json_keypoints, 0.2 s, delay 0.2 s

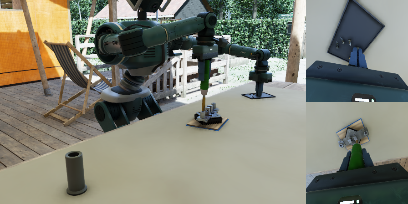R 438 -85 186, 1 0 -100, 0 -100 0, 32. L 447 452 19, 0 0 -100, 97 -23 0, 3. Base. Camera 1005 -1003 379, -65 71 -26, 74 67 -1
{"right": {"points": [437.0, -84.6, 306.2, 437.6, -58.9, 186.2, 437.7, -110.4, 186.2]}, "left": {"points": [447.2, 452.1, 139.0, 458.3, 449.5, 19.0, 436.2, 454.7, 19.0]}, "base": [0.0, 0.0, 0.000]}

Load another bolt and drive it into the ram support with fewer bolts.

{"right": {"points": [437.4, -85.3, 329.8, 438.1, -75.5, 209.8, 438.1, -95.5, 209.9]}, "left": {"points": [436.7, 428.6, 174.4, 445.6, 406.2, 56.4, 428.1, 416.2, 55.0]}}
